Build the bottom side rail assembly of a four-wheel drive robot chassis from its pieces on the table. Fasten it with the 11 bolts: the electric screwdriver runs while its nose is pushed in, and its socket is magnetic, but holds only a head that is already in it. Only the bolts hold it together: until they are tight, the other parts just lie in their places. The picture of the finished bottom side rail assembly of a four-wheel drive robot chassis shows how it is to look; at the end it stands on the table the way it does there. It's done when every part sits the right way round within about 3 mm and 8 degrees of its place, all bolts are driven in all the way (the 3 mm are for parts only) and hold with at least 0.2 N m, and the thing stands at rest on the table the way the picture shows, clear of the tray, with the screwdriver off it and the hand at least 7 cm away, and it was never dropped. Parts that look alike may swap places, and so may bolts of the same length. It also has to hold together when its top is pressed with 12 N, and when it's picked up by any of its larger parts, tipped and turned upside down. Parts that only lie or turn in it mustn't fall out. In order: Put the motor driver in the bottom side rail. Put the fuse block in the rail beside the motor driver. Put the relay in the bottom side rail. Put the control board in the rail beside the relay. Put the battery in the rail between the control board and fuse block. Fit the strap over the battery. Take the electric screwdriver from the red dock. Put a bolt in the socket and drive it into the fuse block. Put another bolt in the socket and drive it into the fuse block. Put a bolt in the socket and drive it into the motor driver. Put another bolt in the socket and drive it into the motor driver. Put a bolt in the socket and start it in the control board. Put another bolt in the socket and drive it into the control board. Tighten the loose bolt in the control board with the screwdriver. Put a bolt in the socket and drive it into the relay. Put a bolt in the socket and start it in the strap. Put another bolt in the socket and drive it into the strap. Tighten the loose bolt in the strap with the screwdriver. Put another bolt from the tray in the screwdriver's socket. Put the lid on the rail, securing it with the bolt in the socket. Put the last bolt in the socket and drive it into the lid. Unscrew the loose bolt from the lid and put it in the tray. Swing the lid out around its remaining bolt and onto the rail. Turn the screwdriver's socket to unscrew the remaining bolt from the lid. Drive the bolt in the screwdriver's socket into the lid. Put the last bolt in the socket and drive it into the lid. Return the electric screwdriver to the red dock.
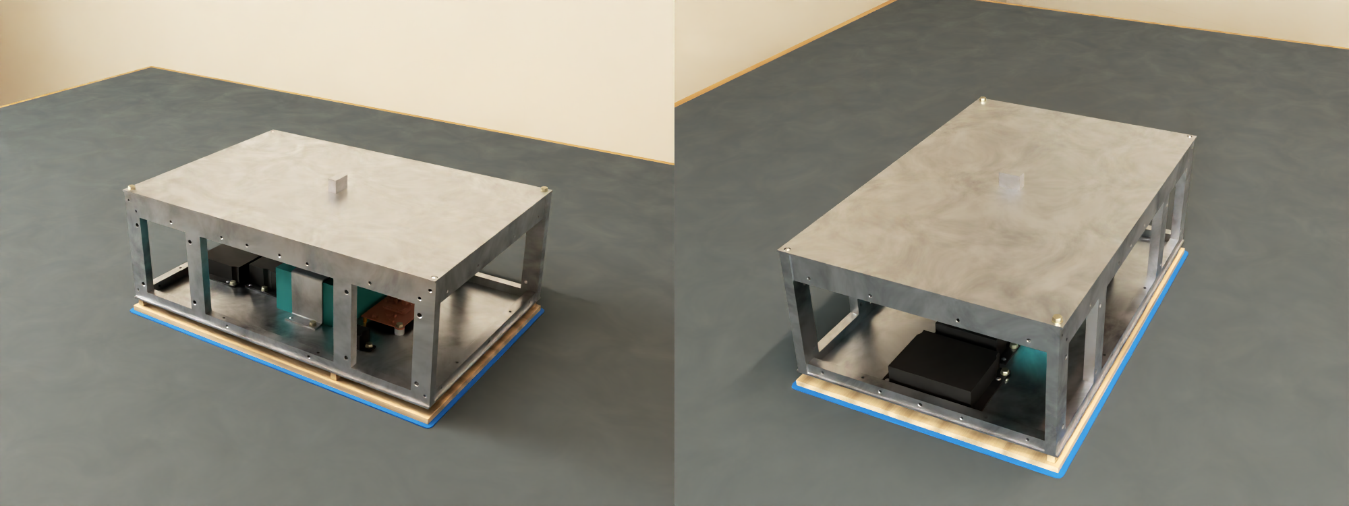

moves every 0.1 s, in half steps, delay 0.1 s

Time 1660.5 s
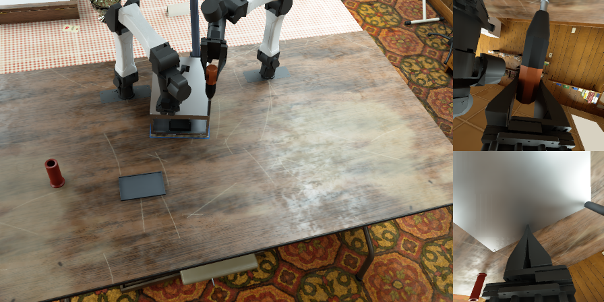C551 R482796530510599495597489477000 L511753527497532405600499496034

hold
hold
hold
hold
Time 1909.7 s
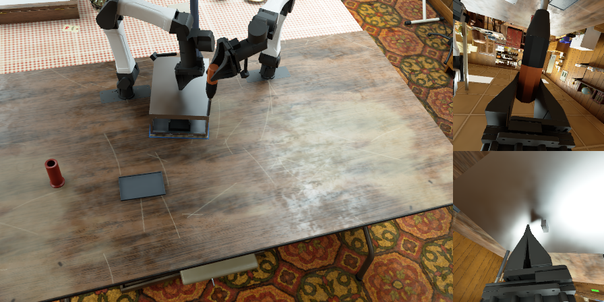C551 R484795556515594470517527595000 L511753527413527458544500410034

hold
hold
hold
hold
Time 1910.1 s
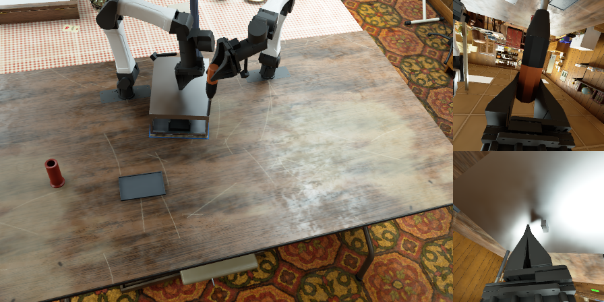C551 R484795556515594470517527595000 L511753527413527458544500410034

hold
hold
hold
hold
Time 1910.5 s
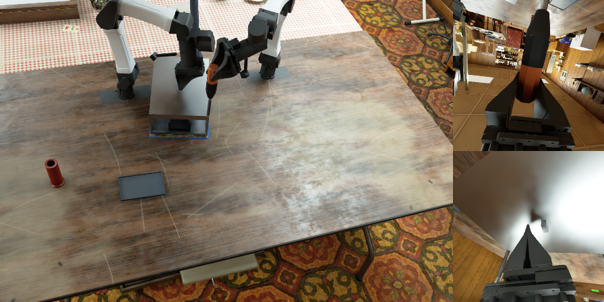C551 R484795556515594470517527595000 L511753527413527458544500410034

hold
hold
hold
hold
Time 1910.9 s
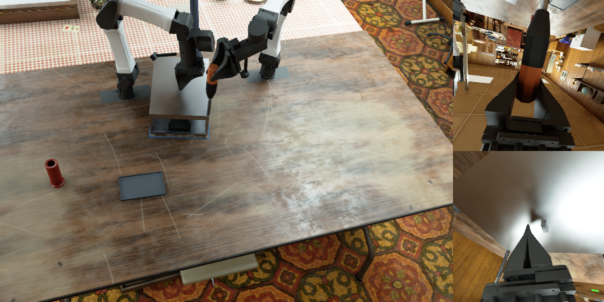C551 R484795556515594470517527595000 L511753527413527458544500410034

hold
hold
hold
hold
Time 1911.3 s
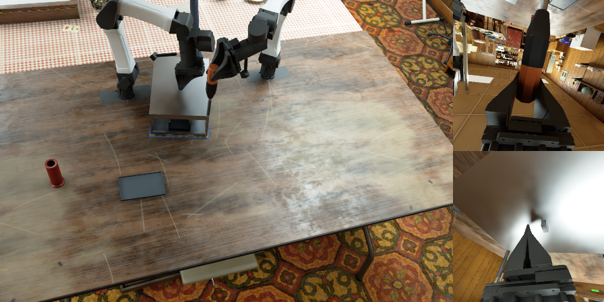C551 R484795556515594470517527595000 L511753527413527458544500410034

hold
hold
hold
hold
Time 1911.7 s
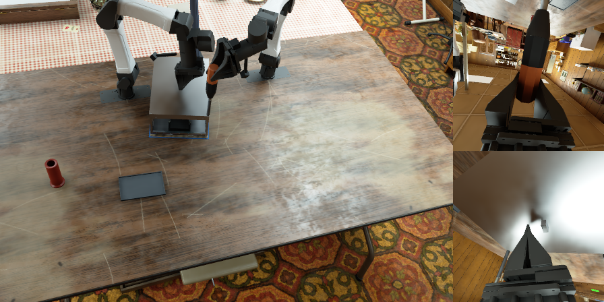C551 R484795556515594470517527595000 L511753527413527458544500410034

hold
hold
hold
hold
